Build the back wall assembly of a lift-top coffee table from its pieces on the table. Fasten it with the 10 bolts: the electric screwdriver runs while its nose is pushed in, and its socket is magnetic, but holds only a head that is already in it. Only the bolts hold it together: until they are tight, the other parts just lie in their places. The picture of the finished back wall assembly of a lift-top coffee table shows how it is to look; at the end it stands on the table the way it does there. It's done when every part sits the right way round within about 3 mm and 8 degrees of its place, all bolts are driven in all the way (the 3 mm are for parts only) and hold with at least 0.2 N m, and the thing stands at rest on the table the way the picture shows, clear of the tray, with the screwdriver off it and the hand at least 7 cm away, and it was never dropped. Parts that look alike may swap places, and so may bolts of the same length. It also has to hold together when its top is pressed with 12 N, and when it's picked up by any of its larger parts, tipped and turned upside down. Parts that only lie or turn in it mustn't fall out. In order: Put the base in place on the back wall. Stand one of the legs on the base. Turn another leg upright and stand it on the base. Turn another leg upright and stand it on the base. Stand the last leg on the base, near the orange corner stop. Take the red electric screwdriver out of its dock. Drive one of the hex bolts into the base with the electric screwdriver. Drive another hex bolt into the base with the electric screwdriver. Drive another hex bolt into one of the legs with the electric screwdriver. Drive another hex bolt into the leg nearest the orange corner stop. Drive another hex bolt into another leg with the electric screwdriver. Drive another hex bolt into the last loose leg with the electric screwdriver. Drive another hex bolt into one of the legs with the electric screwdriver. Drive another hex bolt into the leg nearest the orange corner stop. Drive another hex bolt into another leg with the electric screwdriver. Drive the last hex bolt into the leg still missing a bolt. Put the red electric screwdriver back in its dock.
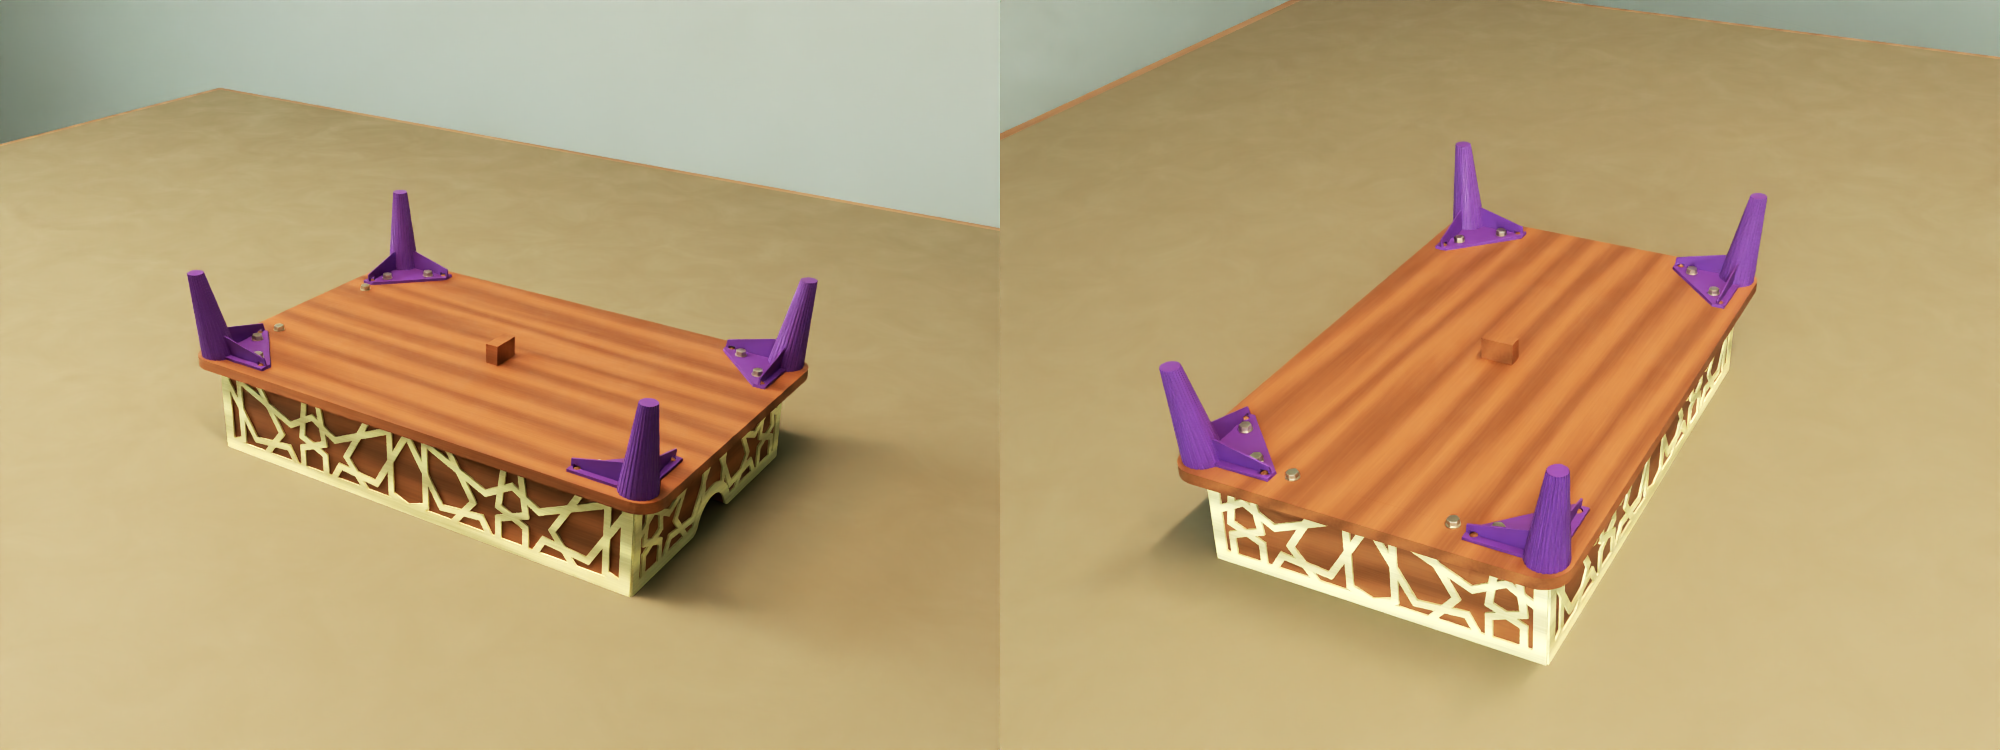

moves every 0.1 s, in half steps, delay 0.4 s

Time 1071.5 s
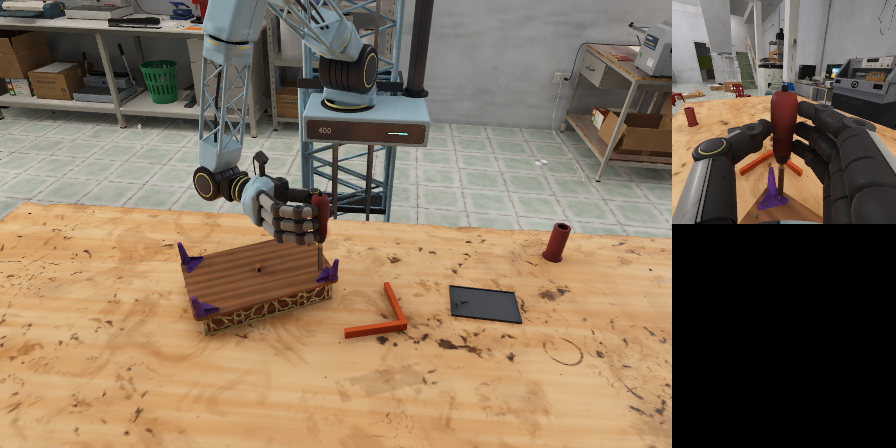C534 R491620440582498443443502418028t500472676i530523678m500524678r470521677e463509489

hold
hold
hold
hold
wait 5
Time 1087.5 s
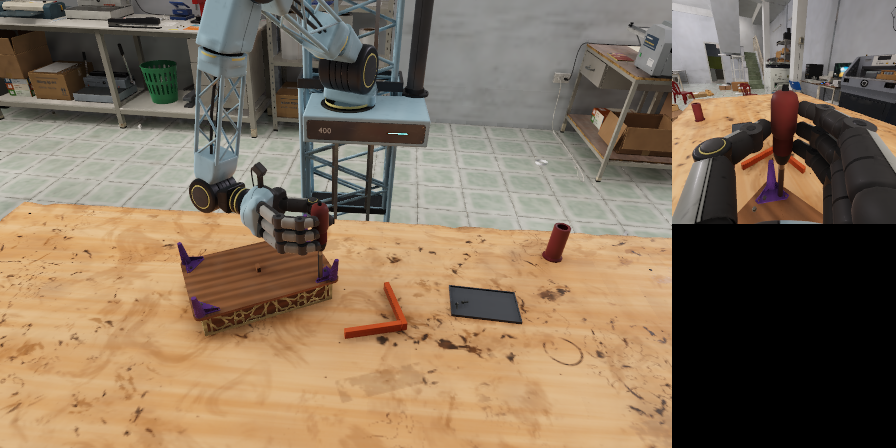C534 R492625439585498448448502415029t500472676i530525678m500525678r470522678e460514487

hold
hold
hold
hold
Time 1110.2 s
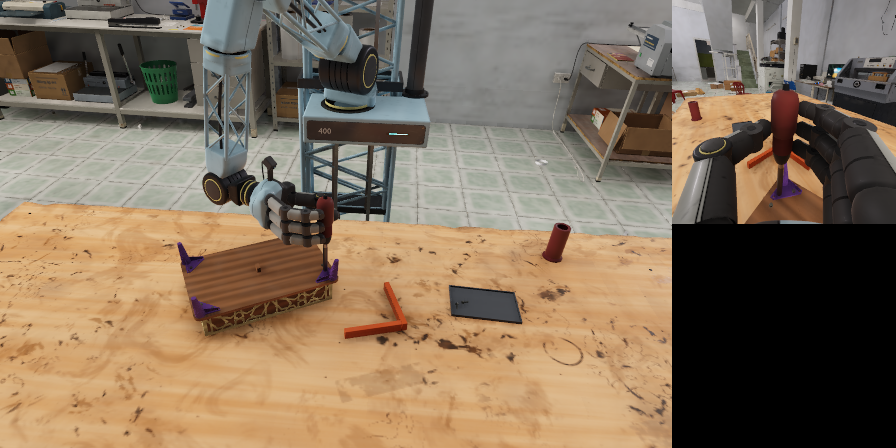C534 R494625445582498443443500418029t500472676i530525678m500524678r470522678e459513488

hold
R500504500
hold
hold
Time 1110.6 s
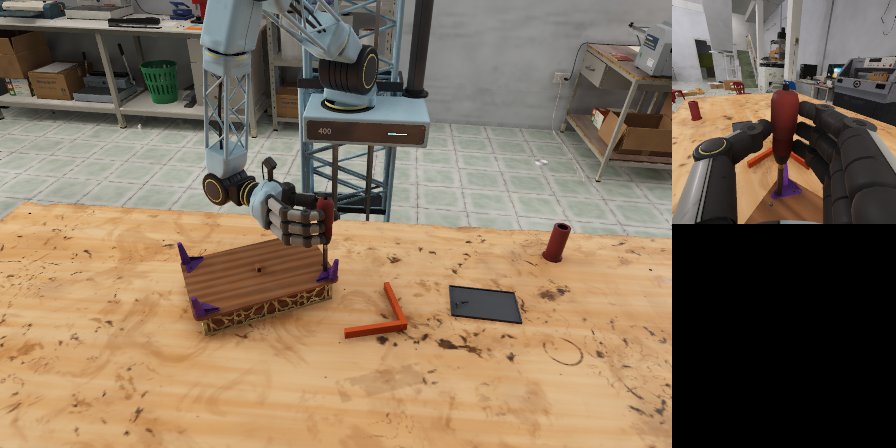C534 R494626445582498443443500418029t500472676i530525678m500524678r470522678e459513488

hold
hold
hold
hold
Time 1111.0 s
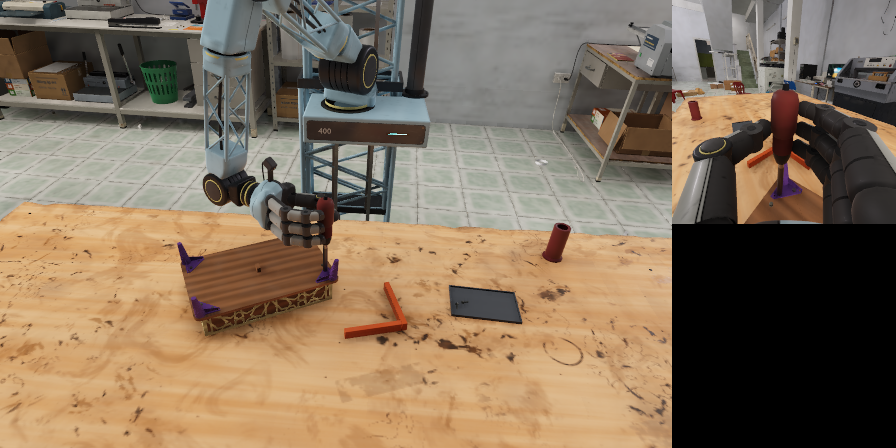C534 R495626446582498443443500418029t500473676i530525678m500525678r470522678e459513488

R500504500
hold
Rt500521493
R500504500i500484494m500486495
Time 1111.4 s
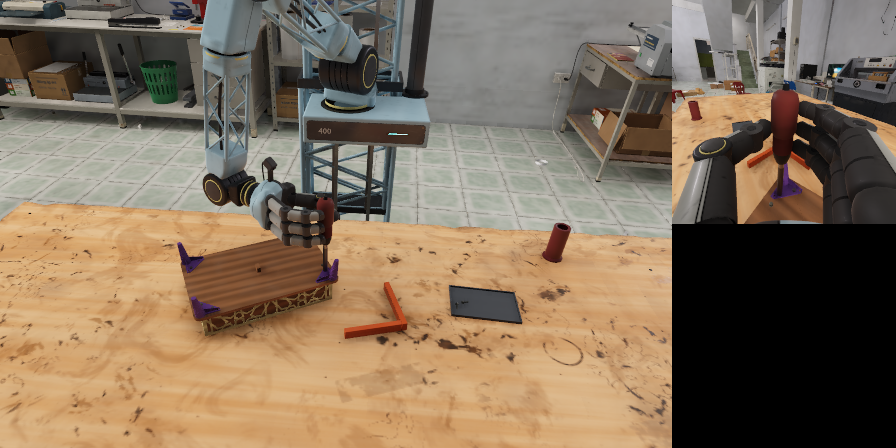C534 R495626445582498443443500418029t500473676i530525678m500525678r470522678e459513488

Rm500485495r500489496
R500504500
R500504500i500485495
hold
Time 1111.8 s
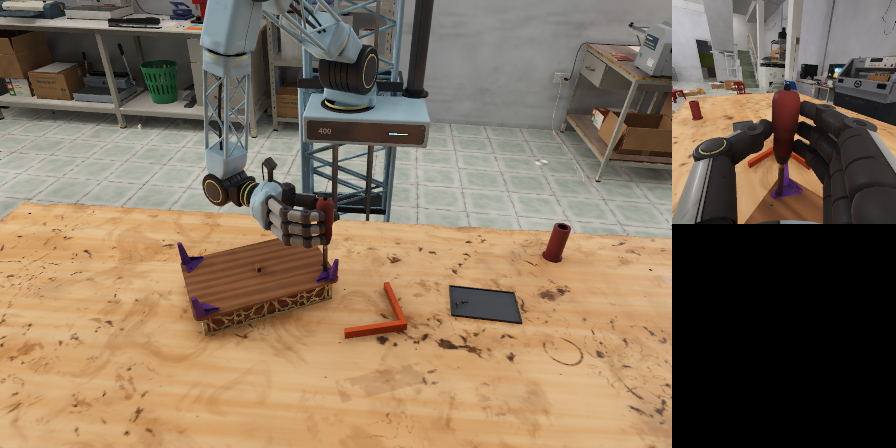C534 R495626446583498444444500417029t500473675i530526679m500525679r470522678e459514488

hold
R500504500
hold
hold
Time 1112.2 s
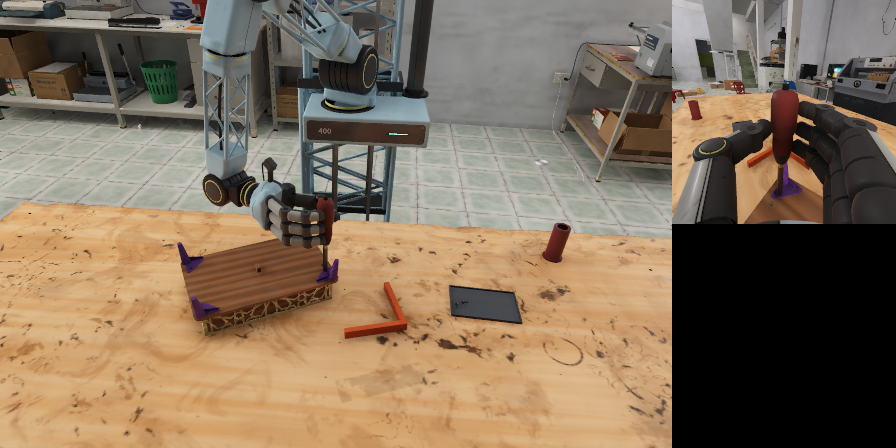C534 R495626446582498443443500418029t500472676i530524678m500524678r470522678e459514488

Ri500486495
hold
hold
hold
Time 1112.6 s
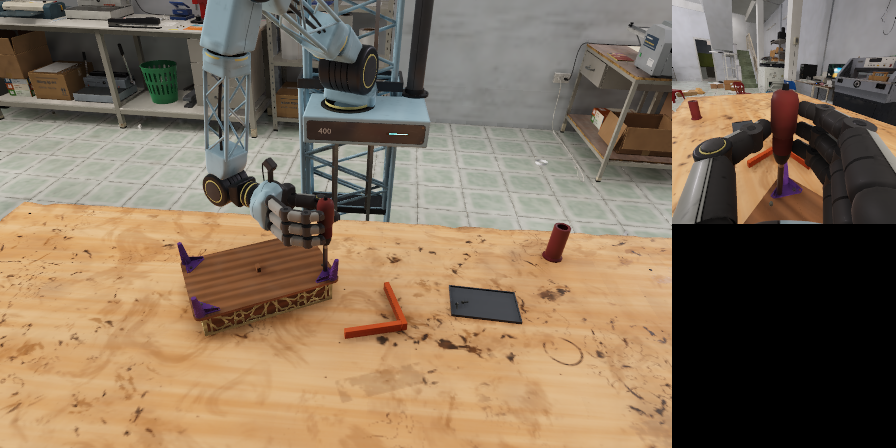C534 R495626445582498443443500418029t500472676i530524678m500524678r470522678e459514488

hold
hold
R500502500
R500498500502500499500
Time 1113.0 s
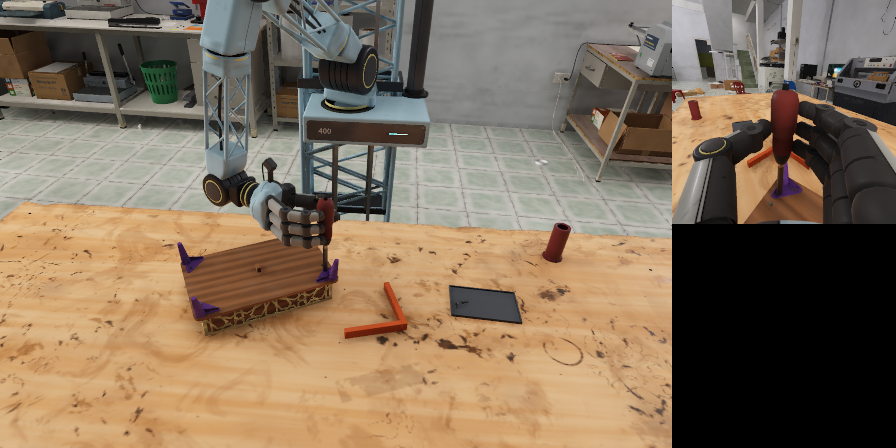C534 R495626445582498443443500418029t500472676i530525678m500524678r470522678e459514488

R498498496507500496500
R493500490511500492500
R487502484517500489500
R484502479521500484500
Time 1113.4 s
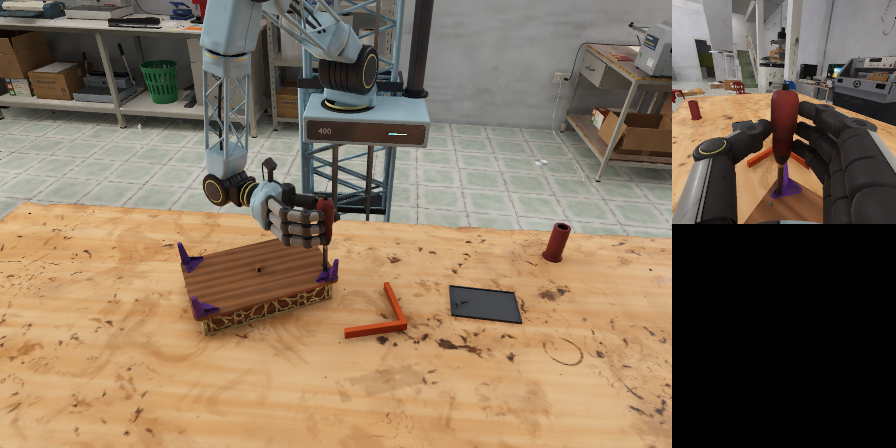C534 R494626445582498443443500418029t500472676i530525678m500524678r470522678e459514488

R483504475525500483500
R482508474526500482500
R482508474526502484500m500487496
R483510475524502485500i500487496
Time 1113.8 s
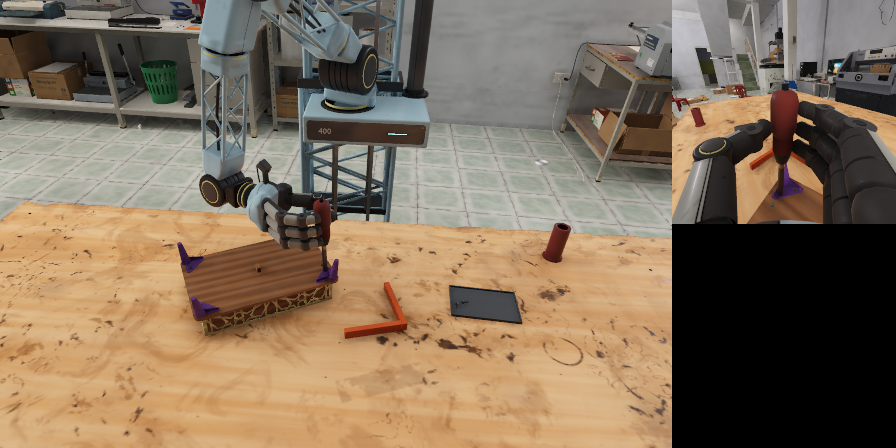C534 R493626443582498443444510418029t500472676i530524678m500524678r470522678e459513488

R484510479520502487500t500522492
R486510482517500489500
R493506490510500493500
R497502495e503506494
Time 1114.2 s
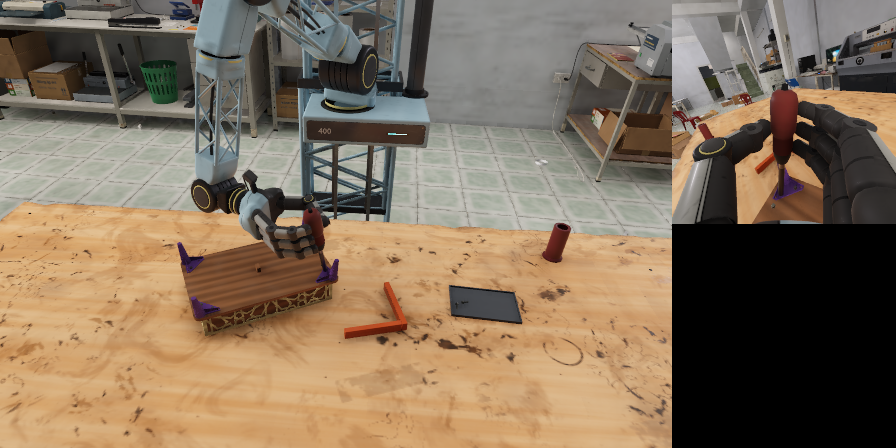C534 R489627438582499443446530421029t500472676i530524678m500524678r470522678e458515488

R498498496502502499500
R498494496
R496486497
R495482496
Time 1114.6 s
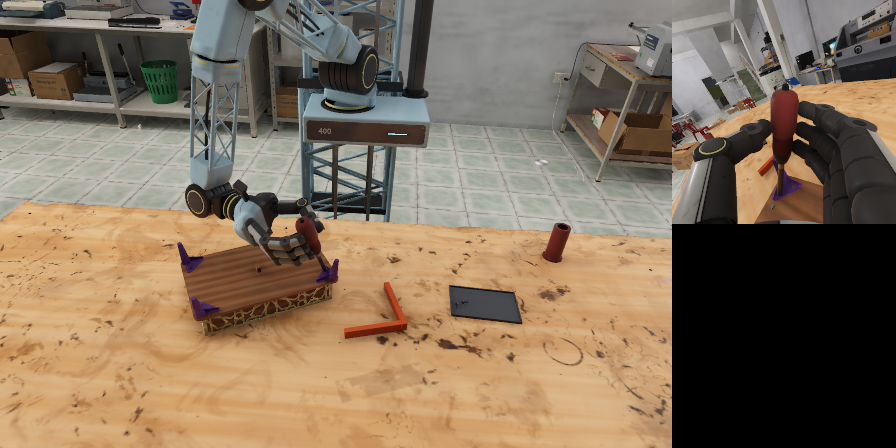C534 R487628435582498443449541425029t500472676i530524678m500524678r470522678e457517487

R496480493
R495478491
R497484495
hold
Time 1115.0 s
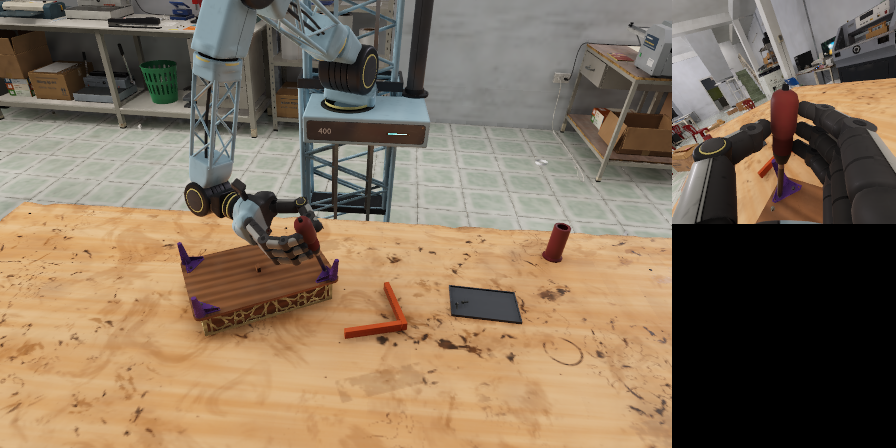C534 R486626434582499442448542425029t500472676i530524678m500524678r470522678e458516487

R500500500
hold
hold
hold
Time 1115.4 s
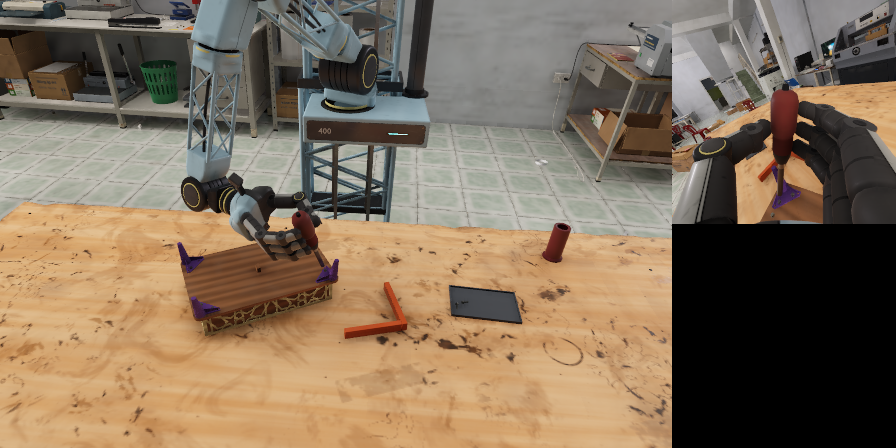C534 R486623432582499442448542425029t500472676i530524678m500524678r470522678e459513488

hold
hold
hold
hold
hold
hold
hold
hold
hold
hold
hold
hold
hold
hold
hold
hold
hold
hold
hold
hold
hold
hold
hold
hold
hold
hold
hold
hold
hold
hold
hold
hold
hold
hold
hold
hold
hold
hold
hold
hold
hold
hold
hold
hold
hold
hold
hold
hold
hold
Ri500487496
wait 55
Ri500488497
hold
hold
Ri500487496
hold
hold
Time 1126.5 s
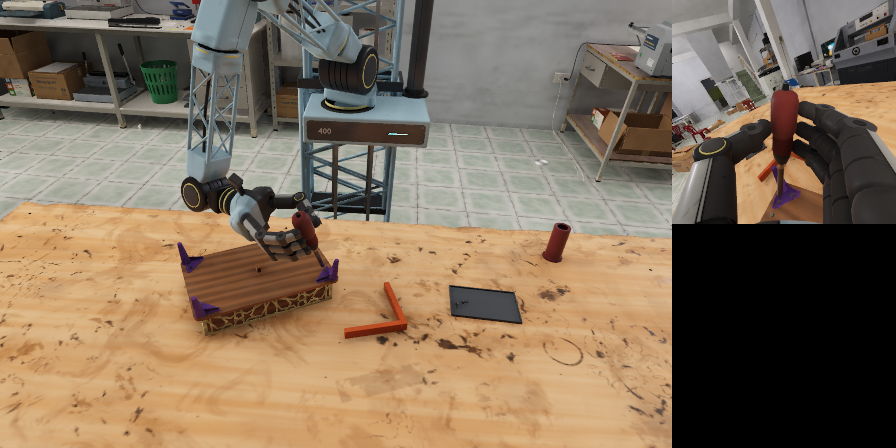C534 R485623432582499442448542425029t500472676i530525678m500524678r470522678e458514488

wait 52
R500494500
R500486500
R504472498500498500500
R510452497500494500500
R522434495496488500500
R544424493491478500500e541456517
R565424491489466501500
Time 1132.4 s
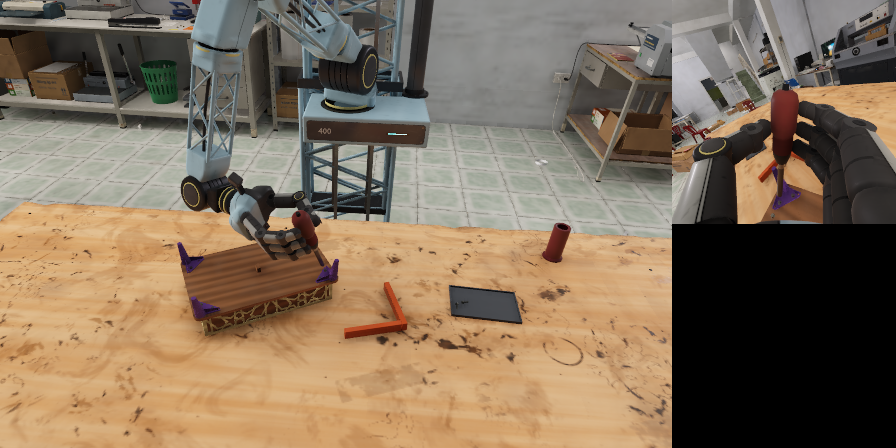C534 R485622432582498442448542425029t500472676i530525678m500524678r470522678e459513489

R586432491488456502500
R595446495485452501500e523486501
R603462498483450502500
R606474501483448502500
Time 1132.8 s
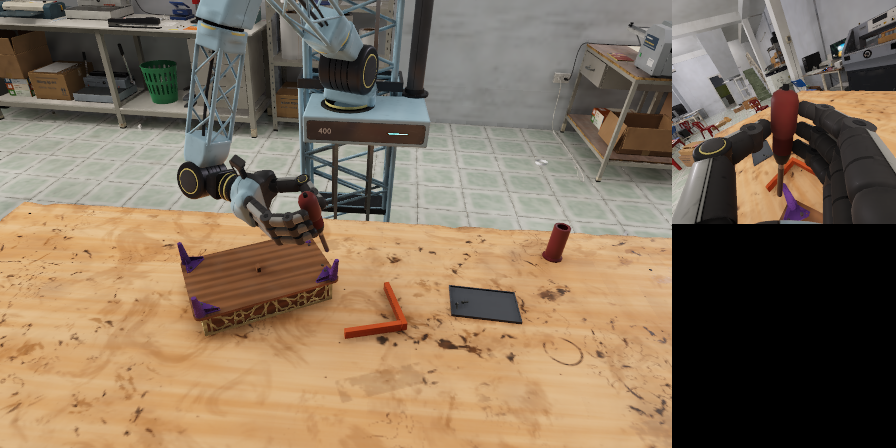C534 R490610432586497449454539420029t500472676i530525678m500524678r470522678e464505493

R614486501483446502500e531518468
R616496502483446502500e519526467
R611502505480446501500
R610512508481446503500
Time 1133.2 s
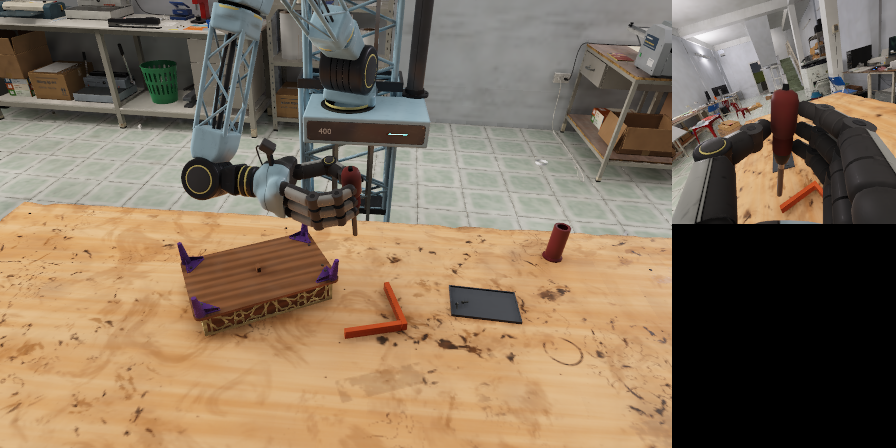C534 R509599431598496480482530406029t500472676i530525678m500524678r470522678e471501493

R613524509483446502500
R609534510483448502500
R602544510483450502500e578552446
R598556510484452504500
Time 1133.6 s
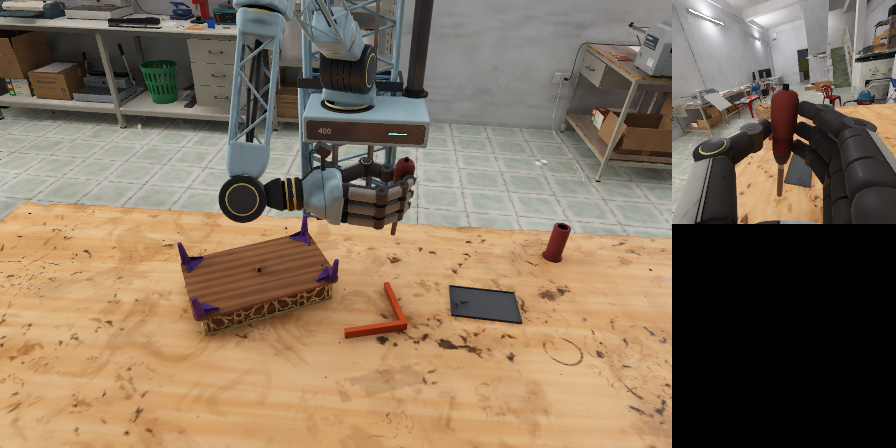C534 R532598433598497519519518403029t500472676i530525678m500524678r470522678e477505486

R591568511486456503500
R578578511488462502500
R562586510489468501500
R547586507492478502500e554570465
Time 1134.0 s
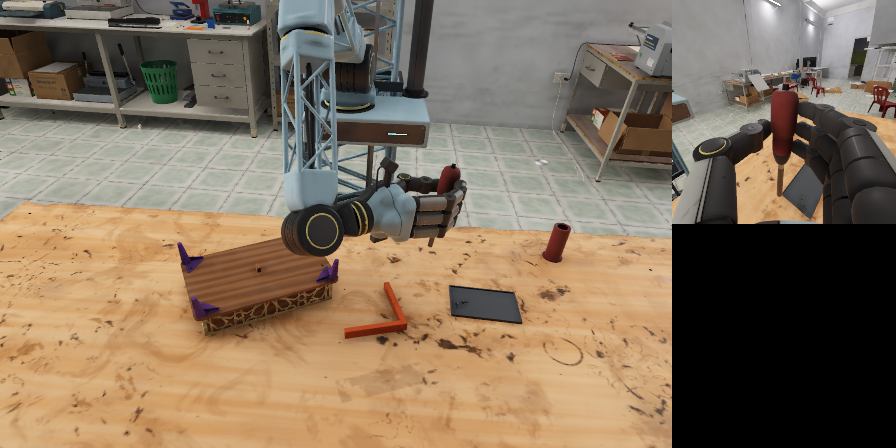C534 R554604435584503554553507416029t500472676i530525678m500524678r470522678e491515475

R529578503495490503500
R514560502
R505538502
R501522502500500500500
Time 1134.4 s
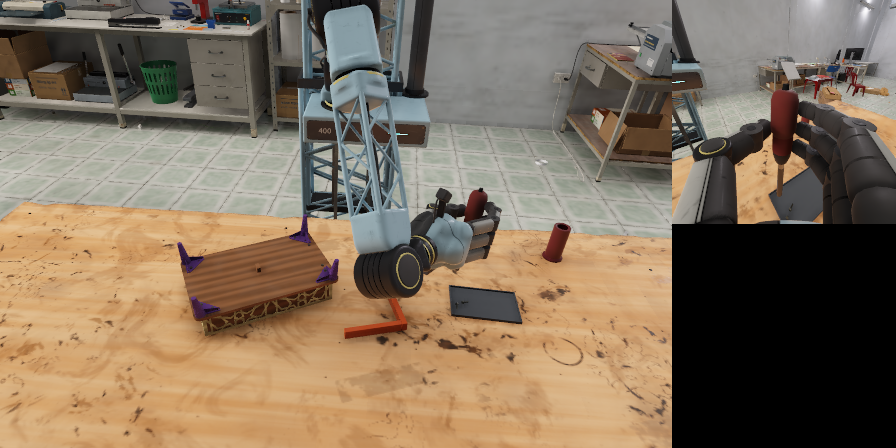C534 R570620438566510575575501434029t500472676i530525678m500524678r470522678e506530465

R501508502
hold
hold
hold
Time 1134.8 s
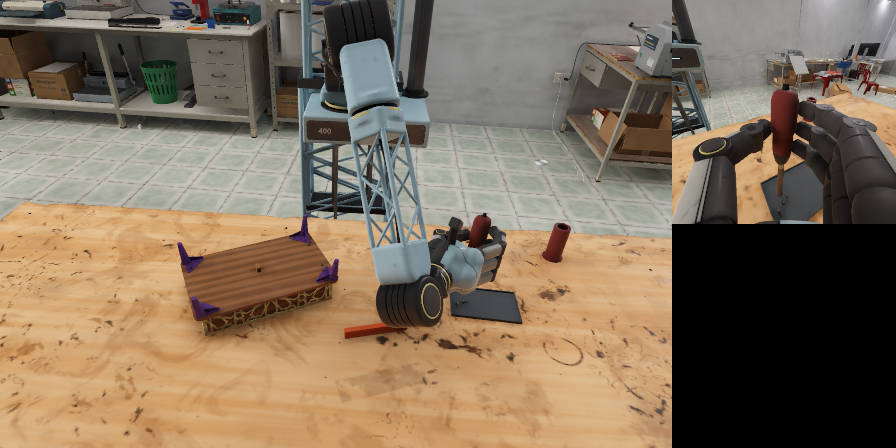C534 R574634438562512578578501438029t500472676i530525678m500524678r470522678e510540460

hold
hold
hold
hold
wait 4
